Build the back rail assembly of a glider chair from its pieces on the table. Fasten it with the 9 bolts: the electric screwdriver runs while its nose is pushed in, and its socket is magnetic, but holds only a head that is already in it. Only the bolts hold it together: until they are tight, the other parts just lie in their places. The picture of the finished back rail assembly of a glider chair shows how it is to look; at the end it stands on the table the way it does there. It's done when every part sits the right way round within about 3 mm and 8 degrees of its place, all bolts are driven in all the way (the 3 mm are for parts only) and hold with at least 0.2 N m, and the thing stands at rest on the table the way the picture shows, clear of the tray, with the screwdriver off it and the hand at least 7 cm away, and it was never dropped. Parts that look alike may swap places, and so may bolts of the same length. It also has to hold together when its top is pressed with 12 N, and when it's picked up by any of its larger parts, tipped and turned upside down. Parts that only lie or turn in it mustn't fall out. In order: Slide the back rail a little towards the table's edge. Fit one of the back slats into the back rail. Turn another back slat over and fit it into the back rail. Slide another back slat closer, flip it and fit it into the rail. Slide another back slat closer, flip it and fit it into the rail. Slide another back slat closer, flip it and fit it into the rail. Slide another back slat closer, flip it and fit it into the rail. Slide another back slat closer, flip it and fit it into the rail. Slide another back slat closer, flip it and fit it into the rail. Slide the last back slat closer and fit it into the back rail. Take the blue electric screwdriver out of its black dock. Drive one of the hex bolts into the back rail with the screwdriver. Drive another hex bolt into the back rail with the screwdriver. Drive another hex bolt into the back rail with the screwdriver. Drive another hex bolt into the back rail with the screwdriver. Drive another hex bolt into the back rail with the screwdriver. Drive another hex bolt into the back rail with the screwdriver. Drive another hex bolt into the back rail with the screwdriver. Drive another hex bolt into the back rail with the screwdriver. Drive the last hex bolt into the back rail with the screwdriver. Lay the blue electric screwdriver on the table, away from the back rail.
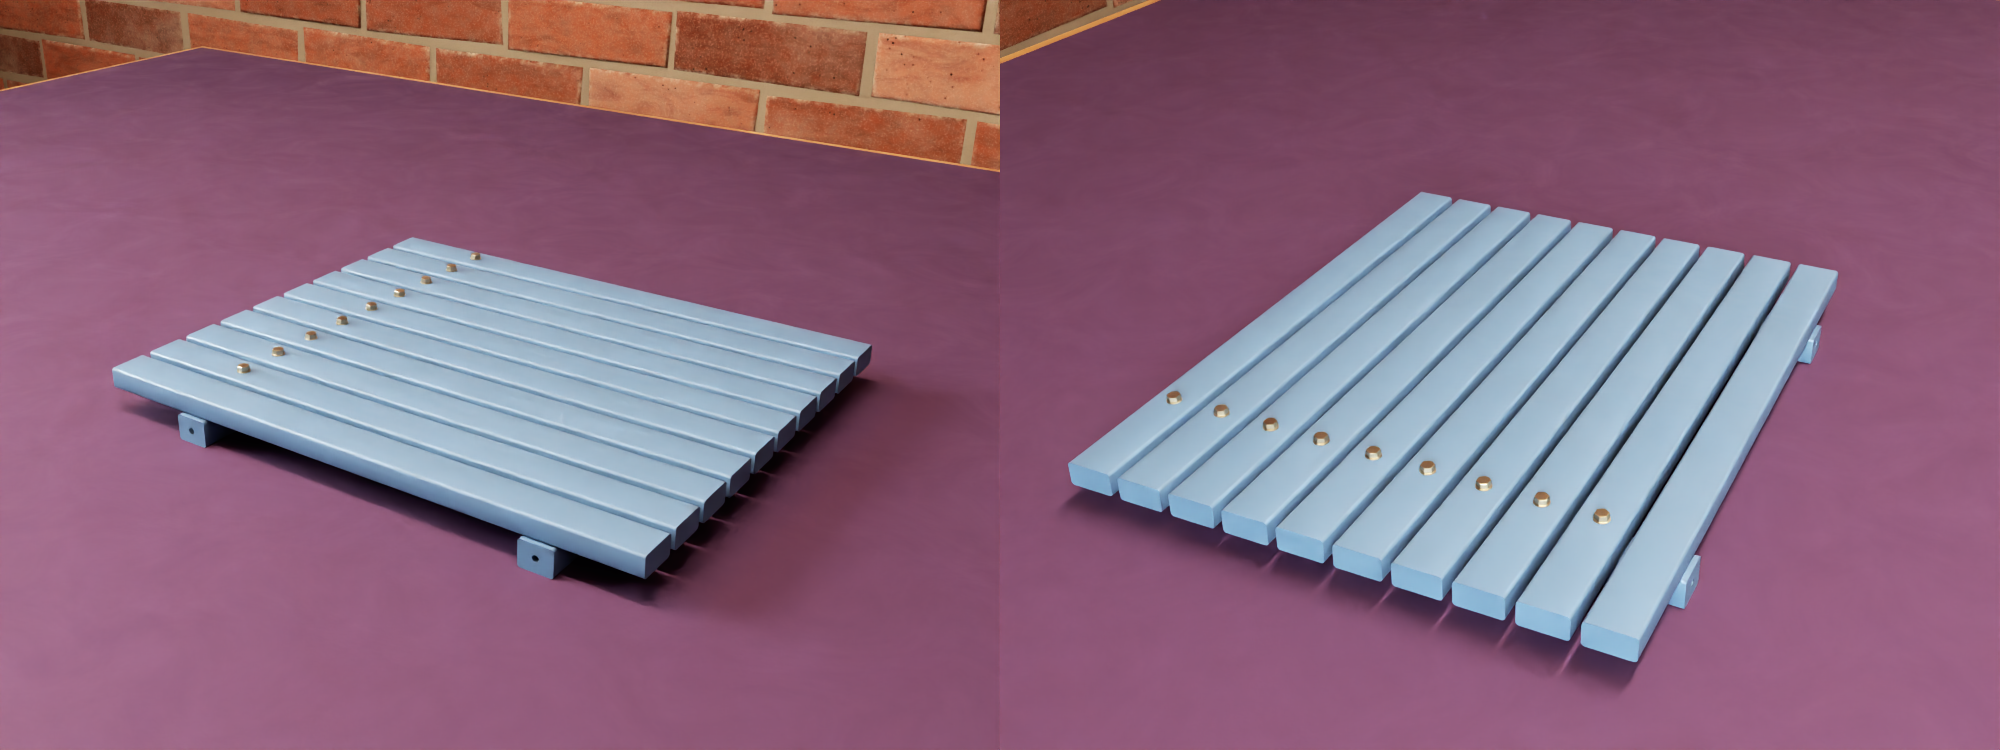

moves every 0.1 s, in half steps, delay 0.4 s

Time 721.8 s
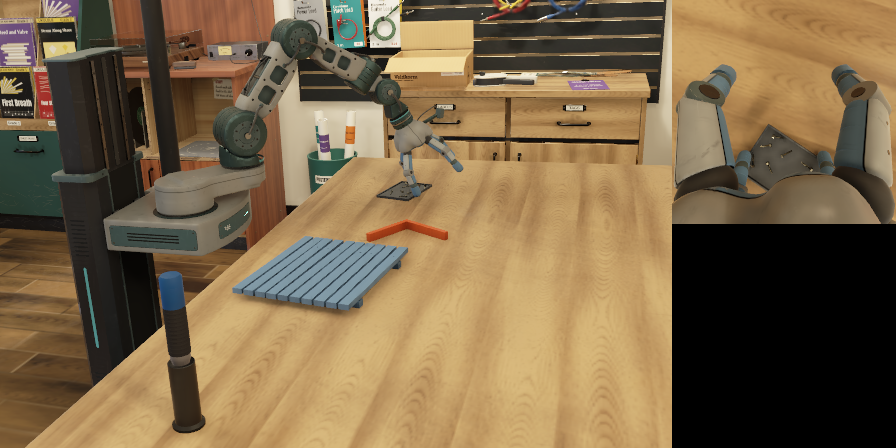C519 R557643782548588503440535428160t500411658i589500658m500592656r410500657e470546758

R482514489495496504500m500502499r499500500
R489512491m500501499r501500500
R494510494m500501500
R501504496m500501500
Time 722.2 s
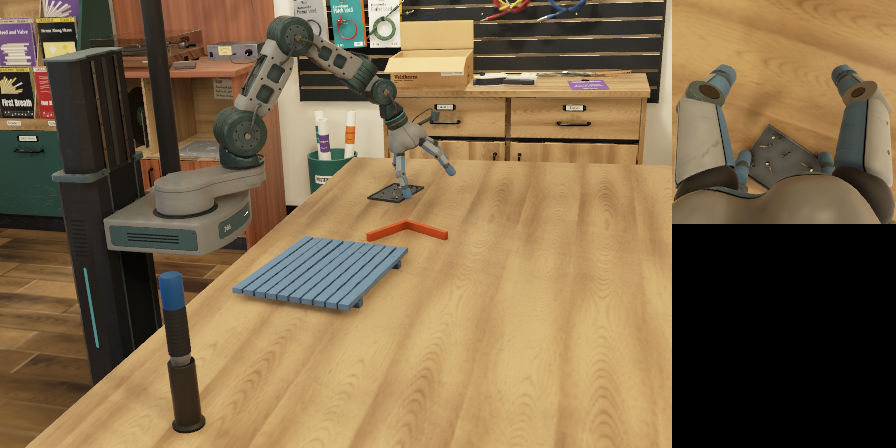C519 R552643779544590502437532429160t500411658i589500658m500593656r410500657e468544756

R503500497m500499501
R505492496
R503482497m500496501
R497472497r502500501
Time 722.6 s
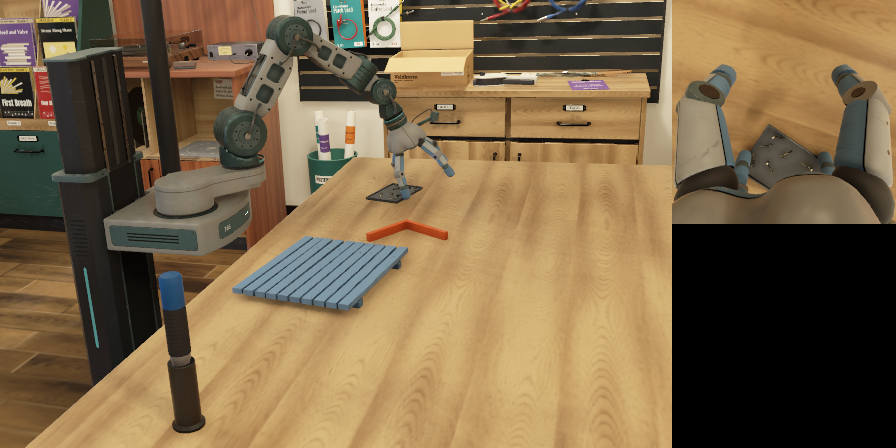C519 R552644778543590502437532429160t500411658i589500658m500593656r410500657e468544756

R487466500
R479466500
R477472499
R476478497
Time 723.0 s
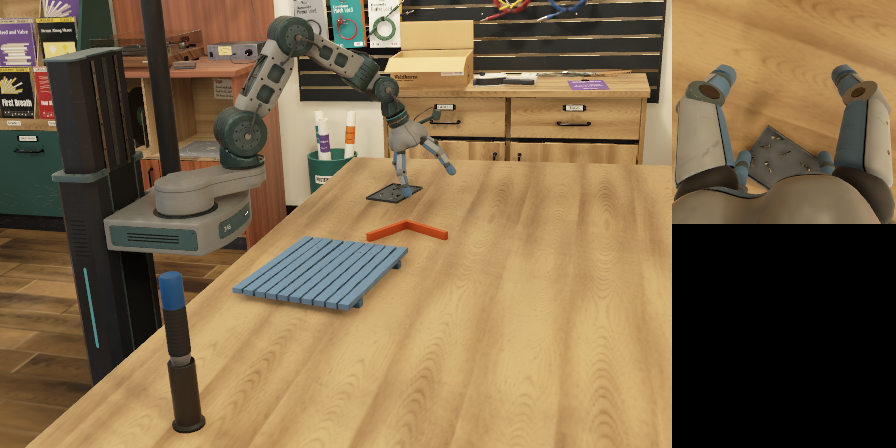C519 R552642778542591501438530428160t500411658i589500658m500592657r410500657e468544756

R480484498
R485488498
R489492499
R491492499
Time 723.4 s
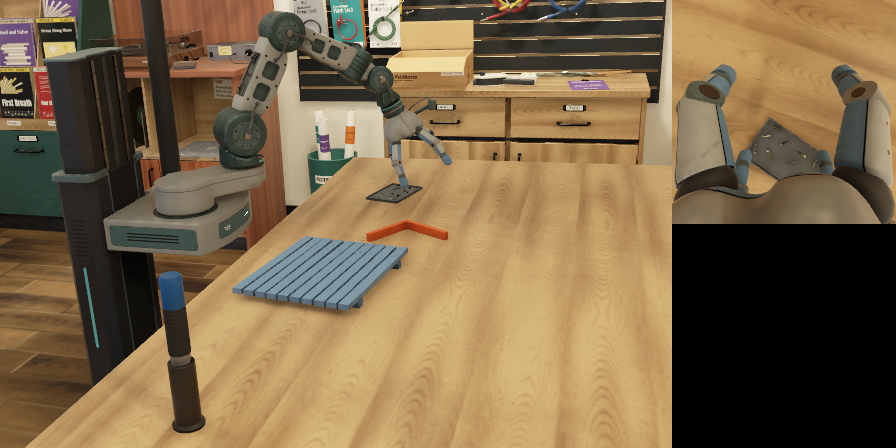C519 R549635777542591501438530427159t500411658i589500658m500589657r411500658e462541755

R493494498
hold
hold
hold
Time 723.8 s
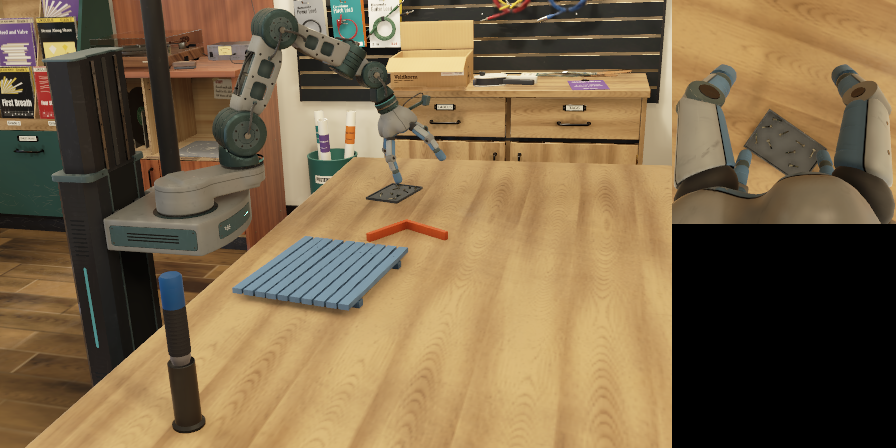C519 R545632777542591501438530427159t500411658i589500658m500589657r411500658e459539754

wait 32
R500494500e498496507
R500482500e498482507
R498466501e499466503
R499454498e500454500
